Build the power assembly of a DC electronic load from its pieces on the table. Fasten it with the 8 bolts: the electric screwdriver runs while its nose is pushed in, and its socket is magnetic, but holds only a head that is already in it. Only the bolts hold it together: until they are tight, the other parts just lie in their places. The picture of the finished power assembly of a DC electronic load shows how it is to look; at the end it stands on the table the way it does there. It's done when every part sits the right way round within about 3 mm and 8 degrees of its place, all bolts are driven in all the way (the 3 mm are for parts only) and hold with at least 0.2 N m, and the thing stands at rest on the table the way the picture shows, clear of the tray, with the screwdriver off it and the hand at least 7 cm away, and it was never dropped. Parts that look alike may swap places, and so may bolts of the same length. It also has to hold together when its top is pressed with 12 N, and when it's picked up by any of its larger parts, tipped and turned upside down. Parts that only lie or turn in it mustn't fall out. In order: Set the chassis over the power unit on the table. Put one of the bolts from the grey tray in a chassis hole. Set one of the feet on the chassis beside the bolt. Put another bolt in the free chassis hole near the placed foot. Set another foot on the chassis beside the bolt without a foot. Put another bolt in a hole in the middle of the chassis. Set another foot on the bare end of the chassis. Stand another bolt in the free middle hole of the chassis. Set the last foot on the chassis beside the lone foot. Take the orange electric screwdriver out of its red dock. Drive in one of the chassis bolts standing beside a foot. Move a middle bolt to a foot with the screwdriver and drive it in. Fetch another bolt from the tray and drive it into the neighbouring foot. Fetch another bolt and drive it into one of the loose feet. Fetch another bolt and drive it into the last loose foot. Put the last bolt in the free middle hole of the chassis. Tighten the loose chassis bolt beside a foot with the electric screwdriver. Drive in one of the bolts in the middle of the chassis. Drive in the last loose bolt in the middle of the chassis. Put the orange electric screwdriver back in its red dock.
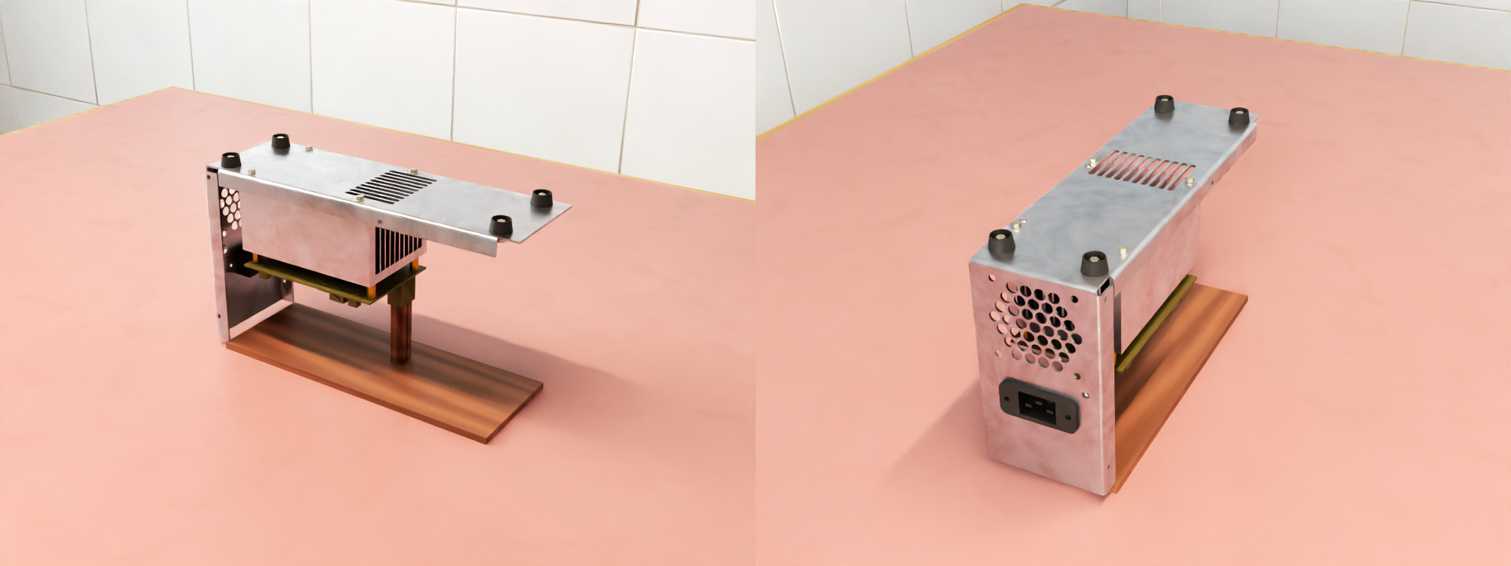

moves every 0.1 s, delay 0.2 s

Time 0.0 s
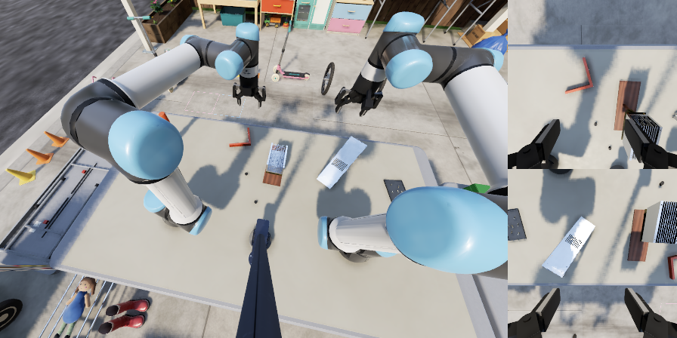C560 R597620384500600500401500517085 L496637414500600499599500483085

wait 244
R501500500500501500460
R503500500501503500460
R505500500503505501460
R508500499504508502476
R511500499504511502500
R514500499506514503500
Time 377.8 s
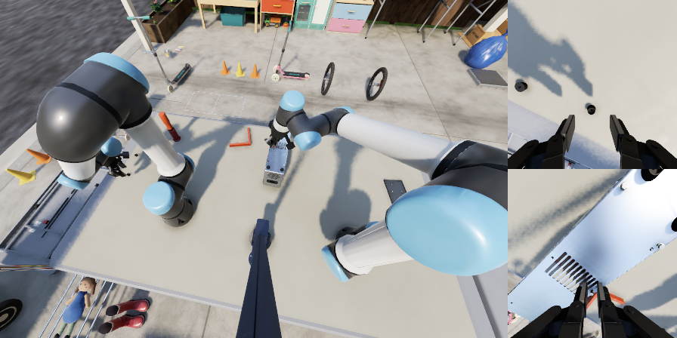C560 R525664379489598515418500442014 L327697358500600500535500406050

hold
hold
hold
hold
hold
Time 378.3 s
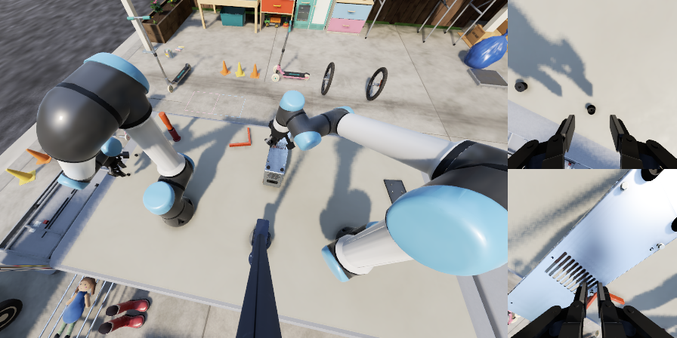C560 R525664379489598515418500442014 L327697358500600500535500406050

hold
hold
hold
hold
hold
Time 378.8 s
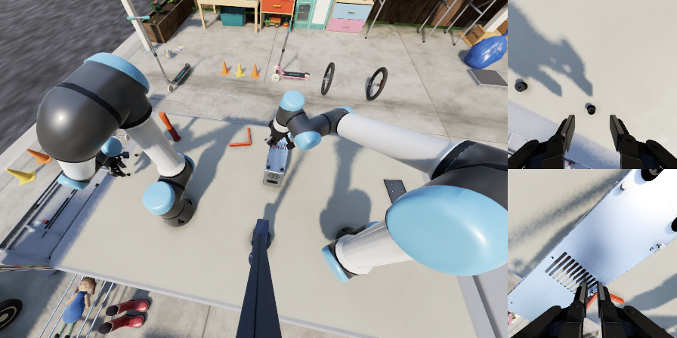C560 R525664379489598515418500442014 L327697358500600500535500406050

hold
hold
hold
hold
hold
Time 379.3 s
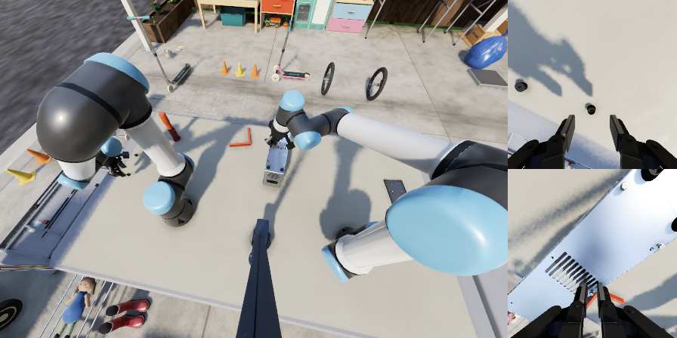C560 R525664379489598515418500442014 L327697358500600500535500406050

hold
hold
hold
hold
hold
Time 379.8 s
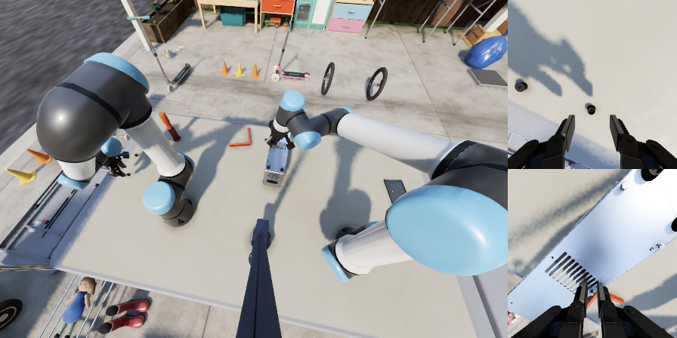C560 R525664379489598515418500442014 L327697358500600500535500406050

hold
hold
L500501500500500500473
L499503500
L499505500
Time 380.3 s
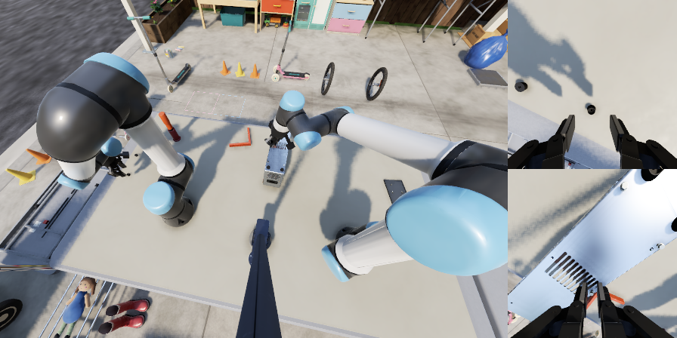C560 R525664379489598515418500442014 L327697358500600500535500406050

L499506500
L499506500
L499505500
L499505500
L500506500
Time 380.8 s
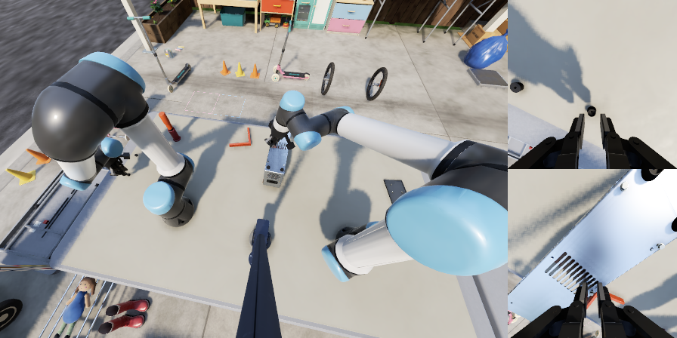C560 R525664379489598515418500442014 L326700358500600500535500406023

L500506500
L499506500
L499506500
L500506500
L500505500
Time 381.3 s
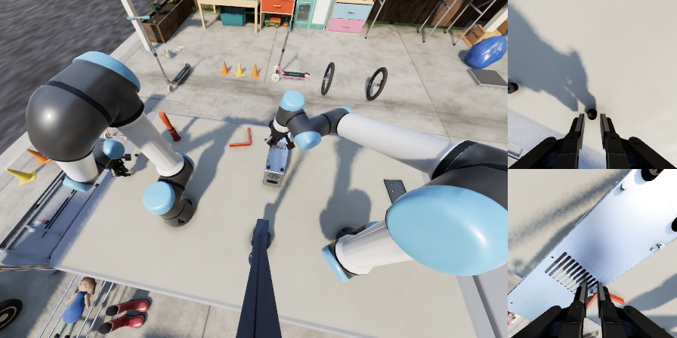C560 R525664379489598515418500442014 L326703358500600500535500406023

L500505500
L500504500
L500503500
L500503500
L500503500
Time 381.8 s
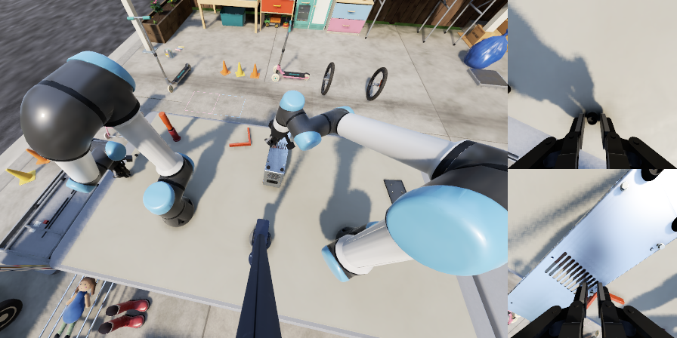C560 R525664379489598515418500442014 L326705358500600500535500406023

L500502500
L500502500
L500500500
hold
hold
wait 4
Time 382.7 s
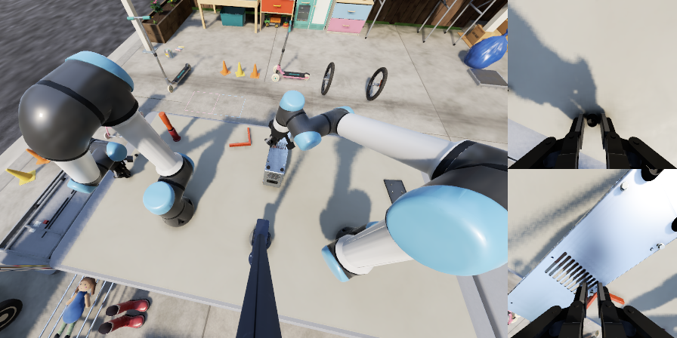C560 R525664379489598515418500442014 L326706358500600500535500406023

L500499499
L500498499
L500498500
hold
hold
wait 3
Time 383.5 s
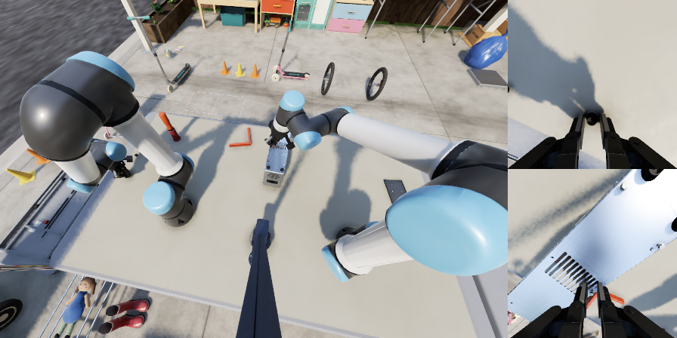C560 R525664379489598515418500442014 L326706358500600500535500406023

hold
hold
L500500500500500500477
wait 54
R500499500 L500499500
R500493500 L500494500
R501487500500500500509 L500486500
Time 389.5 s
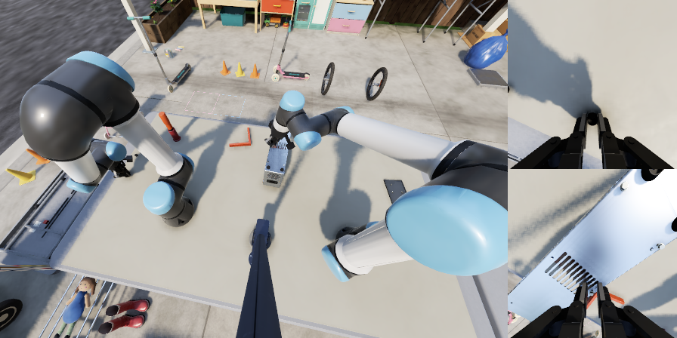C560 R525664379489598515418500442014 L326705358500600500535500406014

R508485497500503502500 L504478501500499500500
R516487495499507504500 L511474503
R528495491498510506500 L526477507500496500500
R536505488498513508500 L541485511500494499500
R541509486498515509500 L549489513499493500500
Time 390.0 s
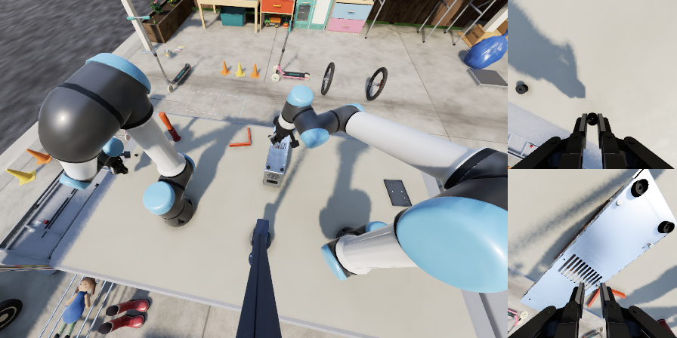C560 R530658377486598516415496448023 L330696359500600500536500407014

R543510485497516509500 L552489513499492500500
R543509486496516509500 L552489512500492499500
R542509486496516509500 L552489512501493498500
R544510486495516510500 L554489513500493499500
R544510486494516510500 L554490513500492499500
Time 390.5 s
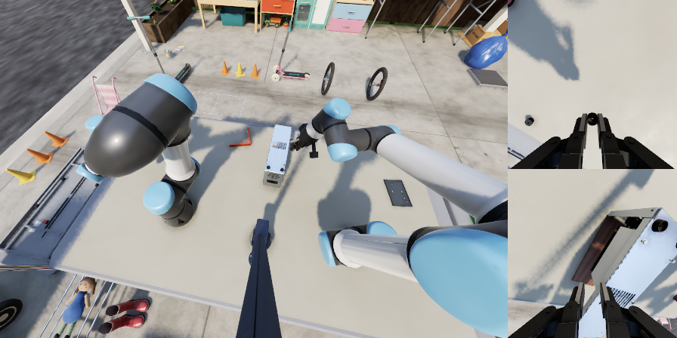C560 R553662370474595516406479475023 L356690365499600500549500413014

R544510485494515509500 L554490513500492499500
R542510485494515509500 L552490513500493499500
R543509485494515509500 L552489513500493499500
R544508485493514509500 L552488513500493498500
R546508484492515509500 L553489513500492498500
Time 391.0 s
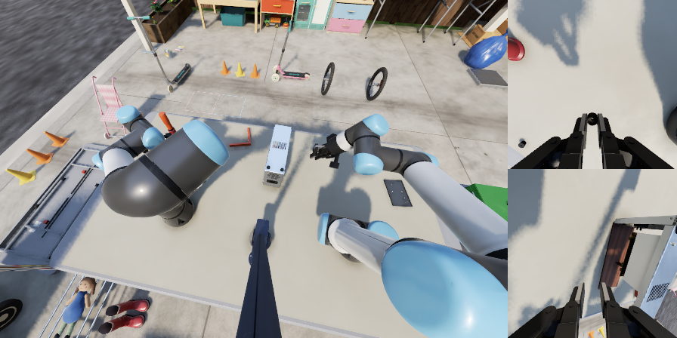C560 R576668362461591517409460506023 L385684372499600499561500420014

R545508484492515509500 L552490513500492499500
R544509485492514509500 L552490513501493499500
R544511485491513509500 L552489513501493498500
R543511485491513509500 L550489512500492498500
R542510484490513509500 L551489512500492499500
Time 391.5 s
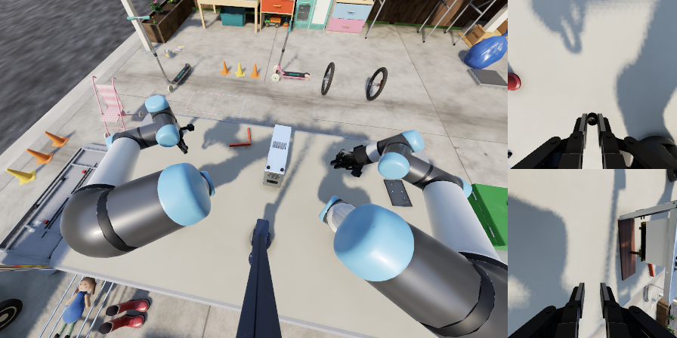C560 R600673354449584518424447536023 L413678379499600499571501430014

R542510484489513509500 L553489513500493499500
R542510485489512509500 L553490514500493499500
R544509486489512510500 L553490515500492498500
R546508486489512510500 L552490515500492498500
R545509485489512510500 L552489514500492499500
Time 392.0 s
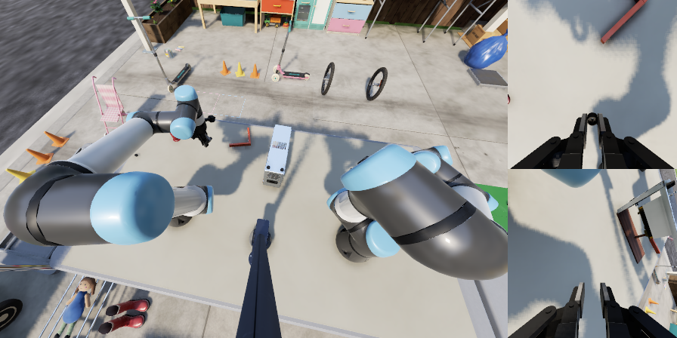C560 R625678345438576518449443564023 L443671387499600499582500442014

R543510484488511509500 L552489514500493499500
R544510484488511509500 L554489514500493499500
R543510486488511510500 L553489514500493499500
R544510485487511510500 L553489515501492499500
R544510485487510510500 L553490514500492499500
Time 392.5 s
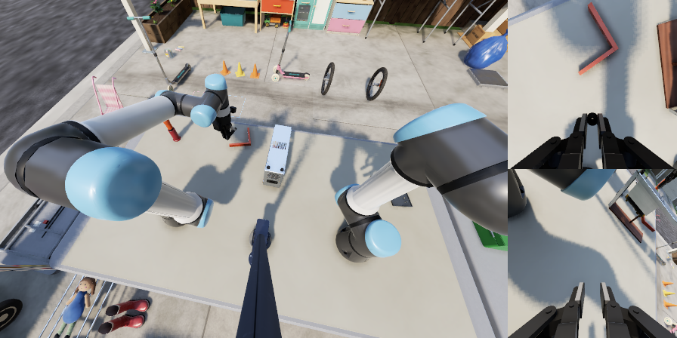C560 R649683337429568518476452584023 L471665394499600499589501454014

R544509485488510510500 L553491514500492498500
R544509486488510510500 L552491513500493498500
R544509486487509510500 L552491513500493499500
R545510485486509510500 L553491513500492500500
R543510485487509510500 L551490513501492499500
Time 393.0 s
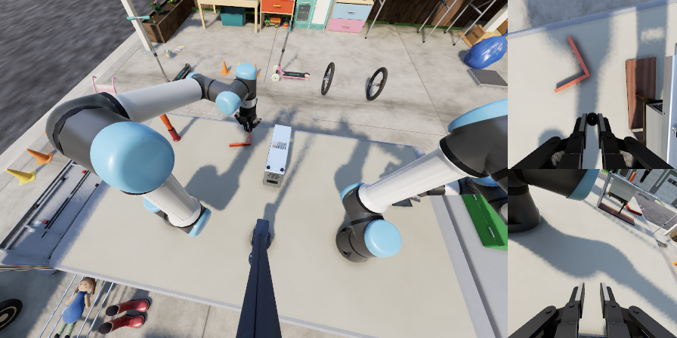C560 R671687330421559518498469595023 L497660400499600499594500466014

R542510485487508510500 L551489513501493499500
R539510487488507509500 L548490512500493499500
R534511489489506508500 L543494511500494499500
R523516492492504506500 L532503509500496499500
R512521496496502503500 L520513506500497499500
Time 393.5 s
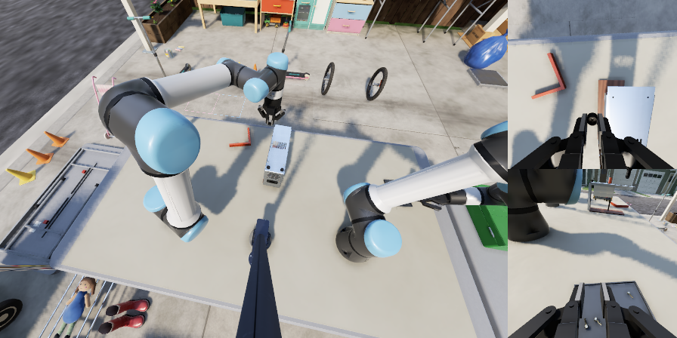C560 R693692322415549517516494598023 L524655407499600499598501480014

R504520499499501501500 L509516504
R501515500 L503514501
R499507500500500500500 L500507500
R500503500
hold
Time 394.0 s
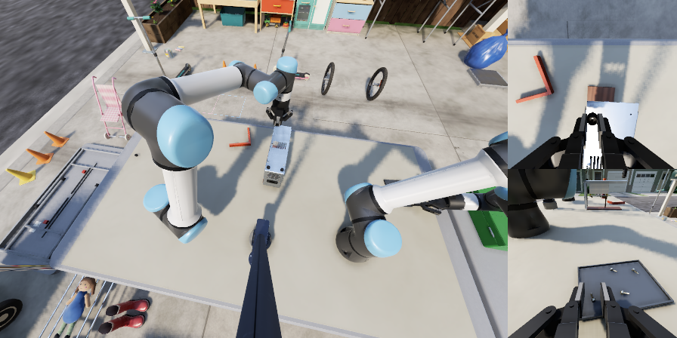C560 R698701320413546517520500598023 L531661409500600499599500483014

hold
hold
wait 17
L500502500
L501504500
L501505500
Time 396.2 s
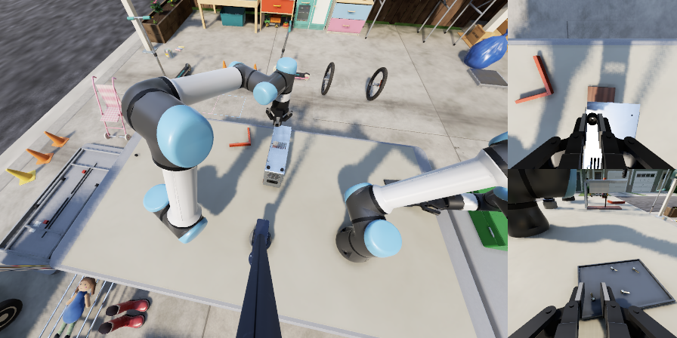C560 R698701321413546517519500598023 L531661409500600499599500483014

L501505500
L500505500
L500504500
L500503500
hold
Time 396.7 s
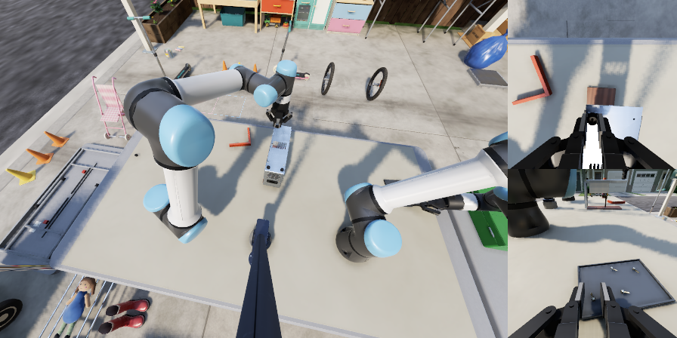C560 R698701321413546517519500598023 L531663409500600499599500483014

L500500500
hold
hold
hold
hold
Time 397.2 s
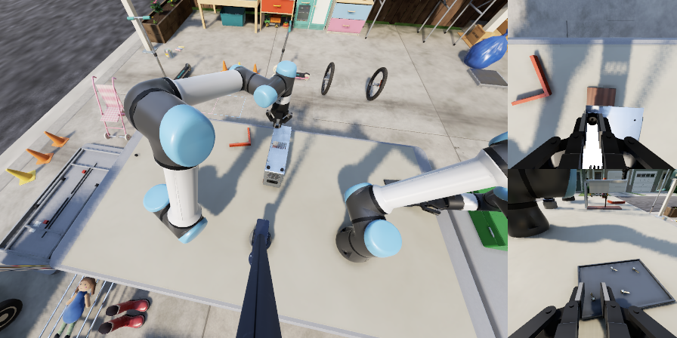C560 R698701321413546517519500598023 L531664409500600499599500483014

hold
hold
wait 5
L500499500
hold
hold
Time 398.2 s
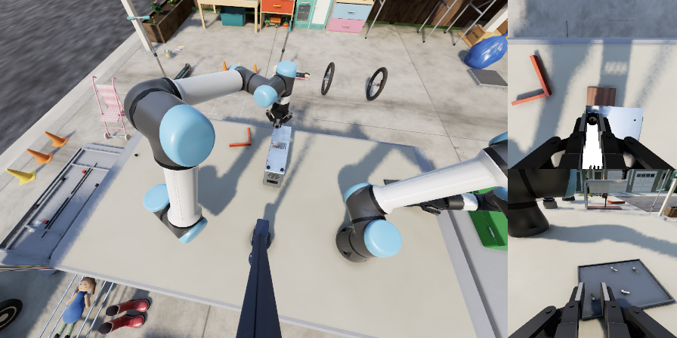C560 R698701321413546517519500598023 L531664409500600499599500483014

L500500500500500500514
L500500500500500500508
hold
hold
hold
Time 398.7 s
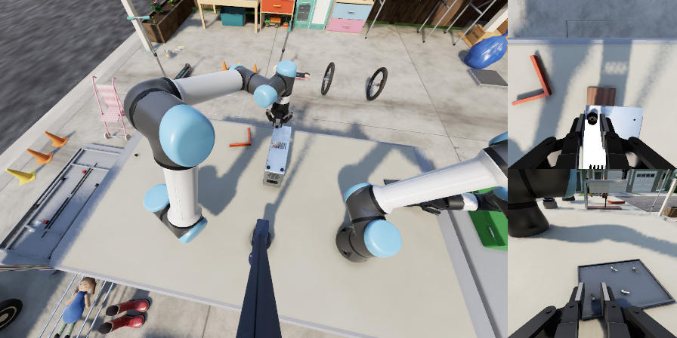C560 R698701321413546517519500598023 L531663409500600499599500483022

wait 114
R500500500500499500489
R500502500500498500500
R501503501500496500500
R501504501500494500500
R501504500500494500500
R501504500500495500500
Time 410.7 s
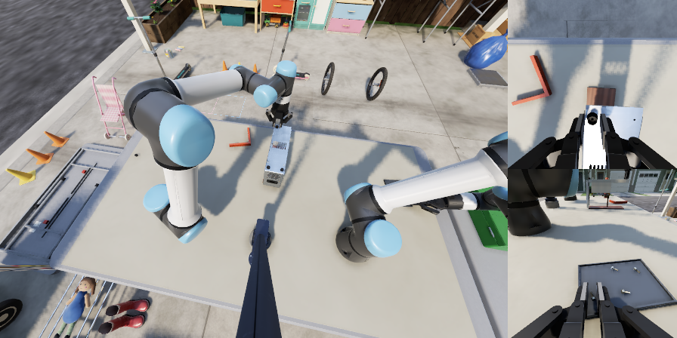C560 R698702321413546514516500599012 L531663409500600499599500483022

R500504501
R500503501
R500503500500499500500
R500503499
R499503499
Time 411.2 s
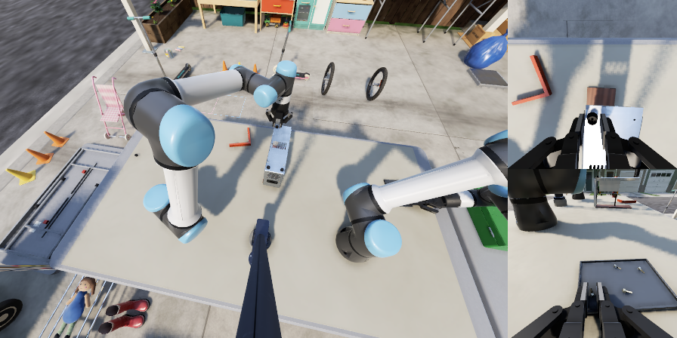C560 R699704321412546508509500600012 L531663409500600499599500483022

R500503499
R500500500
hold
hold
hold
hold
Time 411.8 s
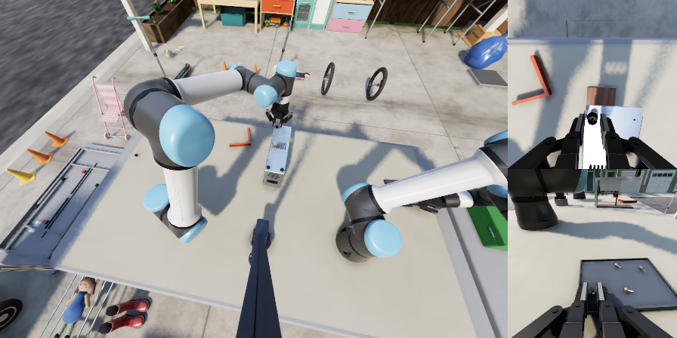C560 R699705321412546507508500600012 L531663409500600499599500483022

hold
hold
hold
hold
hold
hold
hold
R500501500
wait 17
R500501500500500500494
R500501500500500500494
R500501500500500500489
hold
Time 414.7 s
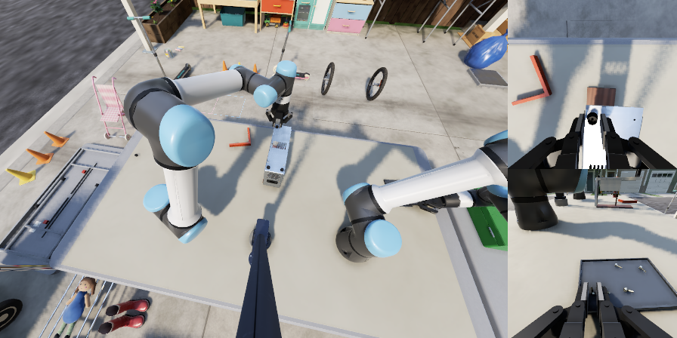C560 R699705321411546507508500600007 L531663409500600499599500483022

hold
hold
hold
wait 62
R499496500 L500495500
R499490501 L499489500500500500528
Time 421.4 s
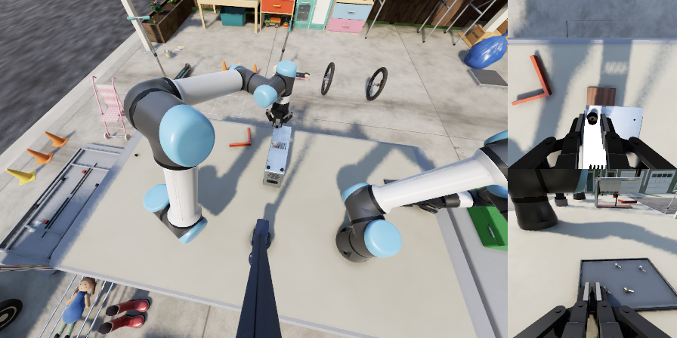C560 R699705321411546507508500600006 L531663409500600499599500483022

R495482502500500498500 L493485499
R489476503500500498500 L485485498
R477478508499501495500 L472491498
R464483513499501492500 L459502497
R455485516499501490500 L451507497
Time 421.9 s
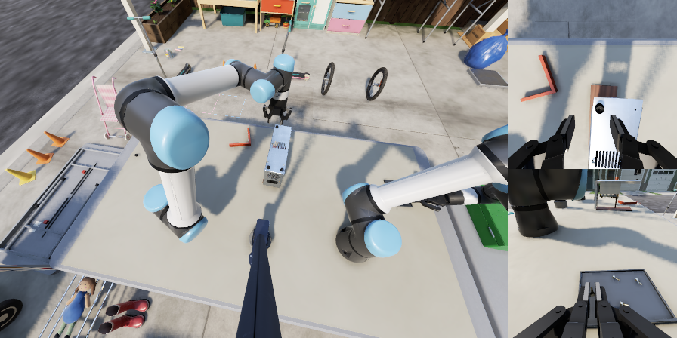C560 R695697322413549508509500600006 L527657408500600500599500483050

R453485517499501490500 L449507497
R453486516499501490500 L448507497
R452487516499501489500 L446509496
R453488517499501489500 L447509495
R454487519499501490500 L448508495
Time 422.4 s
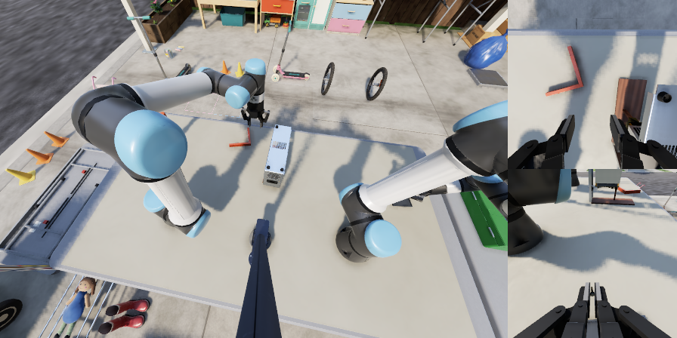C560 R671689330423563508511500599006 L500661407501600499599499483050

R453486519500501490500 L448507496
R453486518500502490500 L449506496
R452486517500502489500 L447507496
R453486517500502490500 L447508496
R453486517500502490500 L447508496
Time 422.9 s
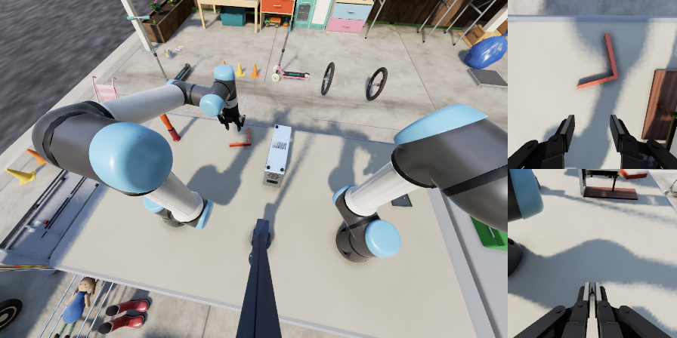C560 R642682341439579509513499599006 L469666403501600499599499483050

R454486517500501490500 L448507496
R453486517500501490500 L447507496
R453486517500502491500 L447508496
R452486517500502491500 L446508496
R453486517500502490500 L446507496
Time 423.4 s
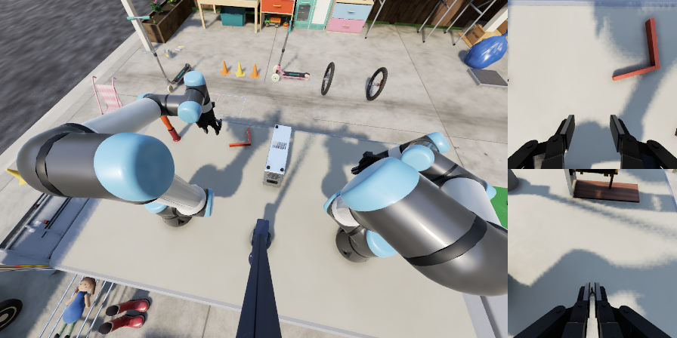C560 R619675349454588509515498599006 L443670401501600499599499483050

R452486517500502490500 L446507496
R451486517501502491500 L446507497
R453487516501501491500 L447507497
R452487517501501490500 L445507496
R453487518500502491500 L447508496
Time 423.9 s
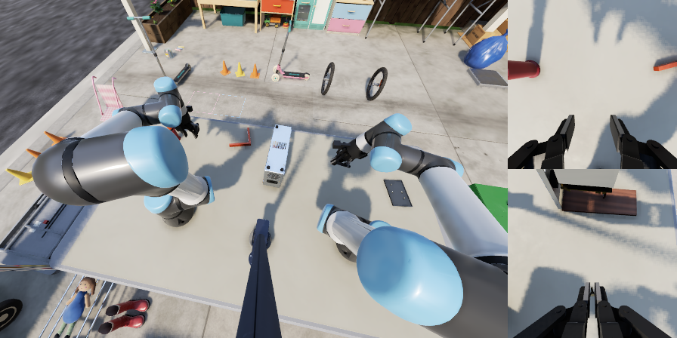C560 R593668357472595510517495598006 L414674399501600499599498483050

R452486519500502490500 L447509496
R452487519500501490500 L448509496
R452487518501501491500 L449508495
R453487517500502491500 L449507495
R455487517500502491500 L449506496
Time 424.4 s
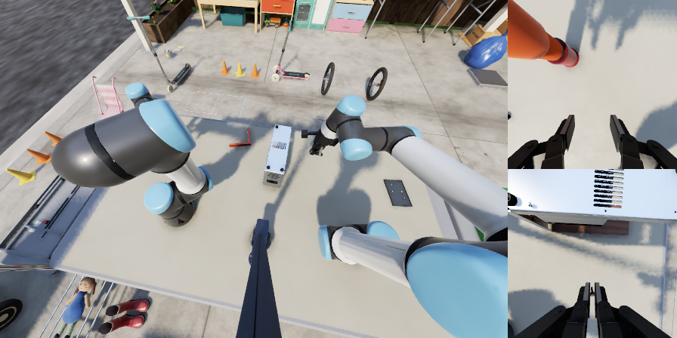C560 R567661367491599510519492598006 L385678396502600499599498483050

R457488516500501491500 L449507496
R460488514500501492500 L447508496
R471497511501501494500 L448509496
R481509508501500496500 L448510497
R491516504 L448509497
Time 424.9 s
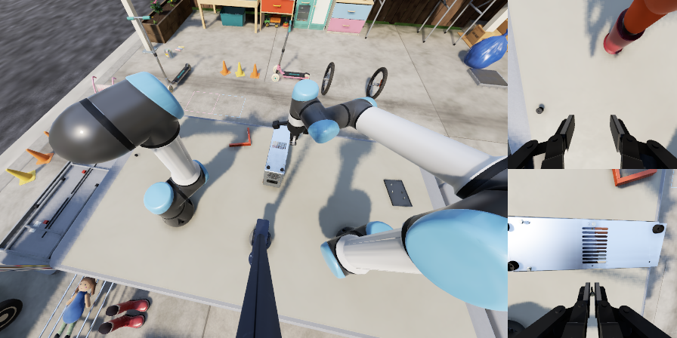C560 R544654375508599511520488597006 L358682393502600500599498483050

R497515501500500500500 L450509498
R500509501 L456510497
L463511496
L474516497
L487521498
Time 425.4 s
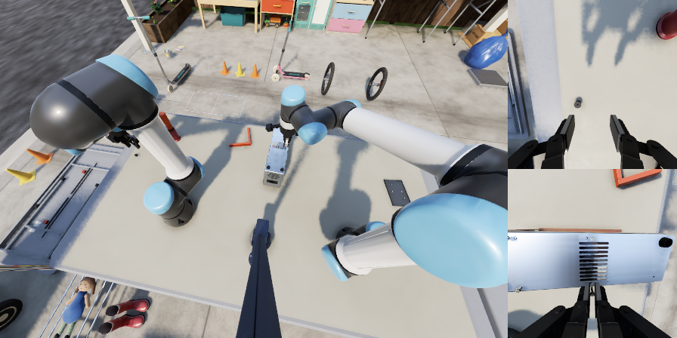C560 R541660377511599511520487597006 L332688391502600499599498483050

L496520500
L500515501
L501509500
hold
L500501500
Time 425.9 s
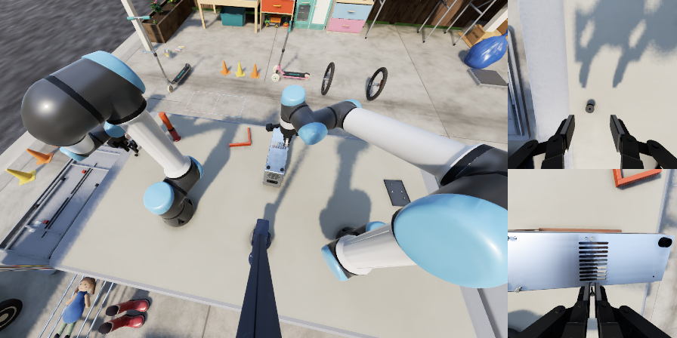C560 R541660377511599511520487597006 L327697390501600499599499483050

hold
hold
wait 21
R500502500
R499505500
R499506500
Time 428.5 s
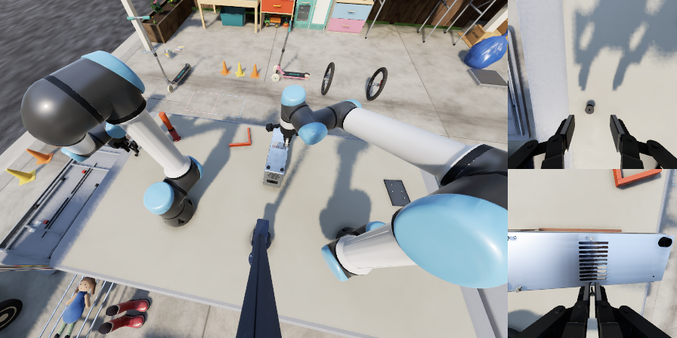C560 R541660377511599511520487597006 L327697390501600500599499483050

R500505500
R500504500
R499504500
R499504500
R499503500
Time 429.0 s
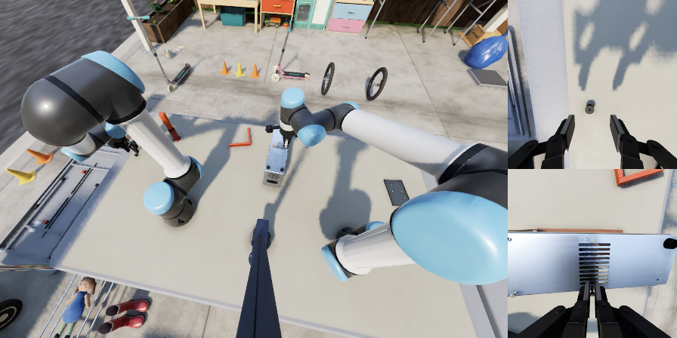C560 R541662377511599511520487597006 L327697390501600500599499483050

hold
hold
hold
hold
hold
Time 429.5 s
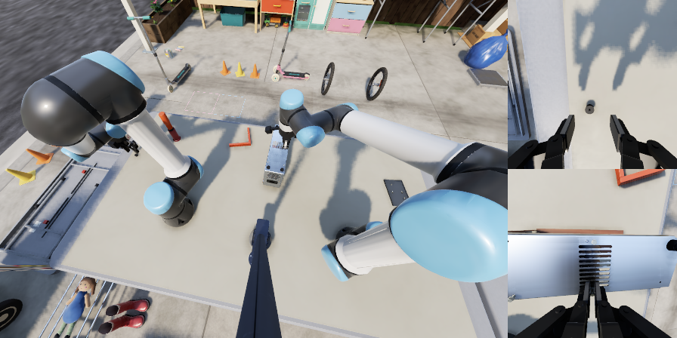C560 R540664377511599511519487597006 L327697390501600500599499483050

hold
hold
hold
hold
hold
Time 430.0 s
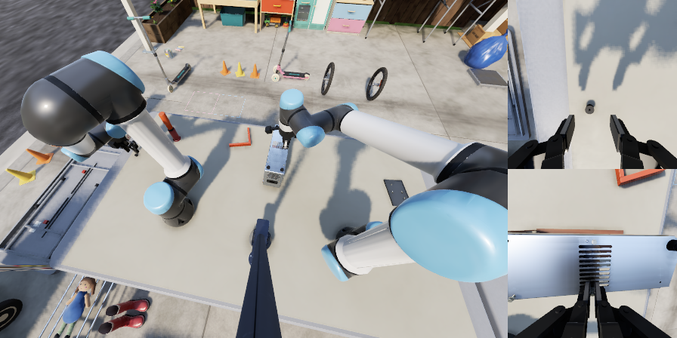C560 R540664377511599511519487597006 L327697390501600500599499483050

hold
hold
hold
hold
hold
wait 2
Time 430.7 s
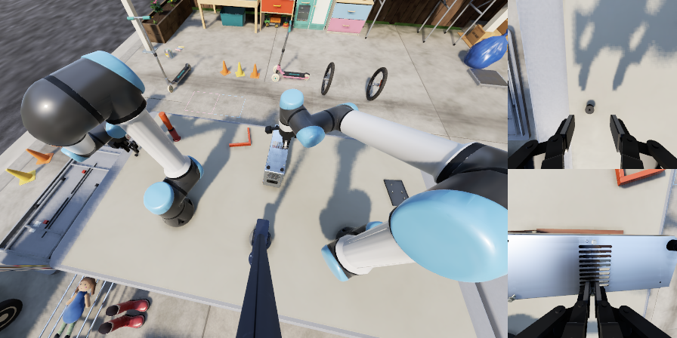C560 R540664377511599511519487597006 L327697390501600500599499483050

hold
hold
hold
R500500500500500500514
R500500500500500500508
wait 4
